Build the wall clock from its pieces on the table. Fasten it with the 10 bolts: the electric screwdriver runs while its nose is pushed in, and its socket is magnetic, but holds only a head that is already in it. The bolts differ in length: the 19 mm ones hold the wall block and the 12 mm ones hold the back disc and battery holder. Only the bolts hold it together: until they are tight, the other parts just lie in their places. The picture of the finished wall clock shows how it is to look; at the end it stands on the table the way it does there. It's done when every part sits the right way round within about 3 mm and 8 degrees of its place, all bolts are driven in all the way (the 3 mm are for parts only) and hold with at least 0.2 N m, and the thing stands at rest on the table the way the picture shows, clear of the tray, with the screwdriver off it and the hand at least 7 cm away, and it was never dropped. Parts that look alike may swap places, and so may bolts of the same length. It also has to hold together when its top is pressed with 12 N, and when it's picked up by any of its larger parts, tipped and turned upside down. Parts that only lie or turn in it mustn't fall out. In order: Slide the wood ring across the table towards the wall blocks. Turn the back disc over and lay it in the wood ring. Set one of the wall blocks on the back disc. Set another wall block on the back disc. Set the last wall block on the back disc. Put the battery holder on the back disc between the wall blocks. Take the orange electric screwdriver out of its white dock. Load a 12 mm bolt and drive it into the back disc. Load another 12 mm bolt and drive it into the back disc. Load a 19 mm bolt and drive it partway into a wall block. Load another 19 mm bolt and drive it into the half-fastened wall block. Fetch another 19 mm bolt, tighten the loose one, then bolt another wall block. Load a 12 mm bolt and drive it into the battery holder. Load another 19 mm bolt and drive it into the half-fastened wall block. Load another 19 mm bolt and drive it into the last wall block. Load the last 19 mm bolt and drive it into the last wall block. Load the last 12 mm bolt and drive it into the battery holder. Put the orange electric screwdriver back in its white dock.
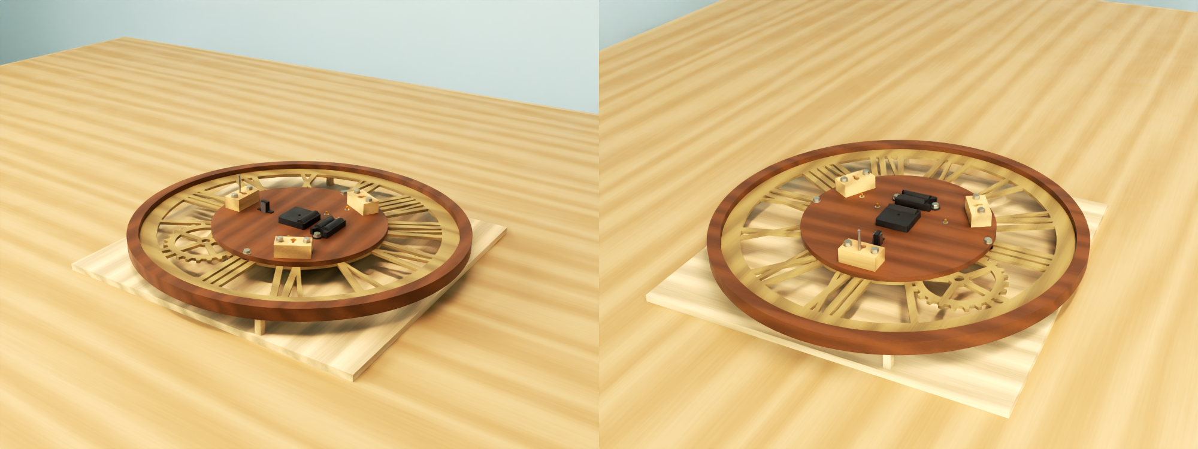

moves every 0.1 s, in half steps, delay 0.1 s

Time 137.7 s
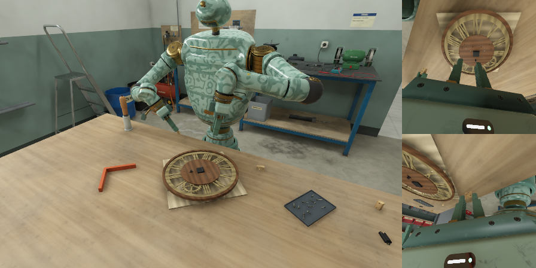C528 R467618473559581490473531591016e406591543 L508596433479598499499499400029e590557431

R544456447518526452500 L444462571499514513500
R545454446521524452500e538522470 L451472559498514511500
R544456447522522454500 L460486544498512511500
R538462453520516458500 L470504530498508508500
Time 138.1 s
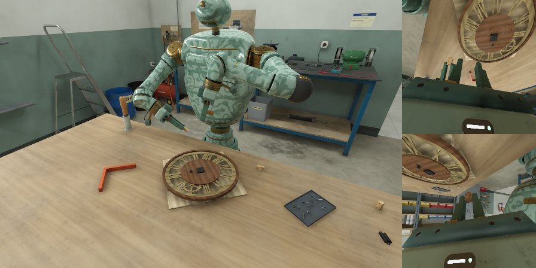C528 R477608461581557487501522598016e412595537 L496589448471596500489497401029e579555429

R529472461517512467500 L479516516499506506500
R521482474512508478500 L487524506e491530504
R513488487506504487500 L492522503
R505494497503502493500 L495516503
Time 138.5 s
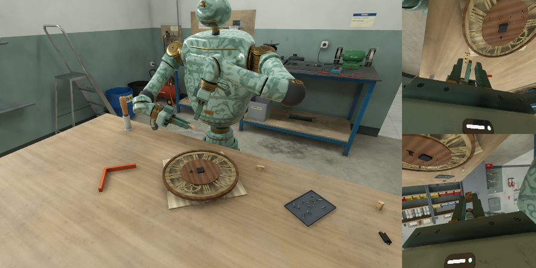C528 R484602452592536484514506599016e419598531 L491592452467594501484495401029e575560429

R501498502 L497508502
hold
hold
hold
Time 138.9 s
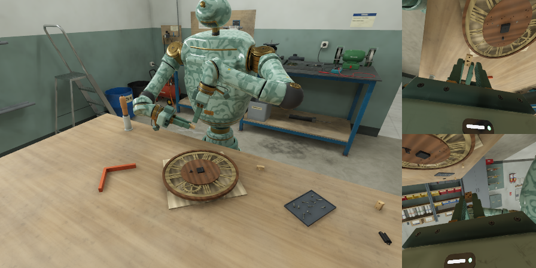C528 R484601452593534484515505599016e419598531 L490594452467594501484495401029e574561429

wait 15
L500502500
L498508501
L497514502501500502500
L494520502
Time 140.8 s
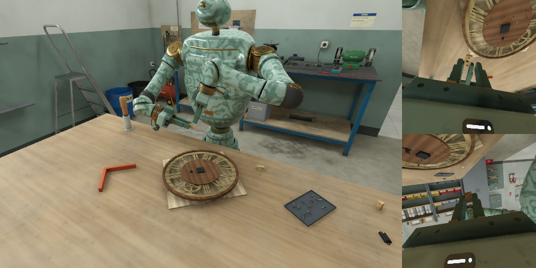C528 R484601452593534484515505599016e419598531 L490595452467594501484495401029e574562429

L494524502499502503500
L493524500
L494520502
L496514501
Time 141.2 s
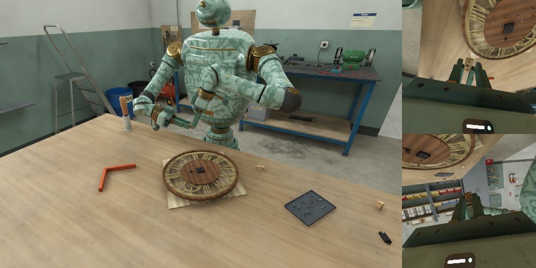C528 R484601452593534484515505599016e419598531 L488600452465594501484495401029e574567431

L497508502
hold
hold
L500498500500500500471
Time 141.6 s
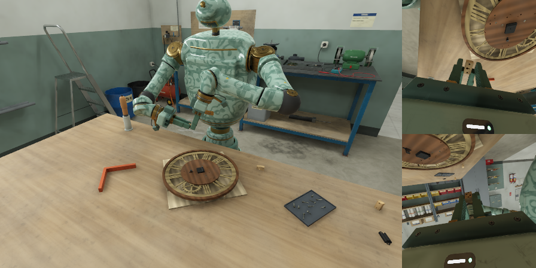C528 R484601452593534484515505599016e419598531 L487602453465594501483495401029e574567431

hold
hold
hold
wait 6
R500500500500500500515
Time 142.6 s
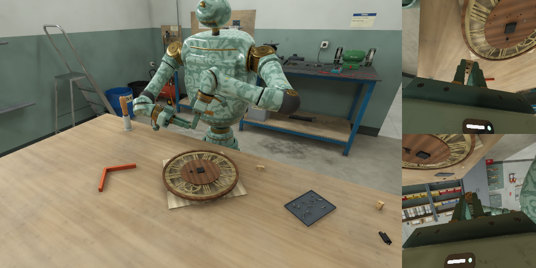C528 R484601452593534484515505599016e419598531 L487602453465594501483495402016e574567431

R500500500500500500509
hold
R501498502
hold
R491496504
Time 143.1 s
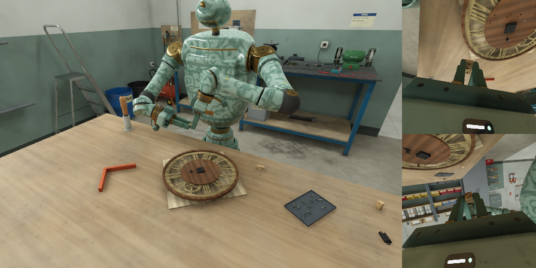C528 R484601452593534484515505599025e419598531 L487602453465594501483495401016e574567431

R480492506
R467484508
R458482509
R461486507
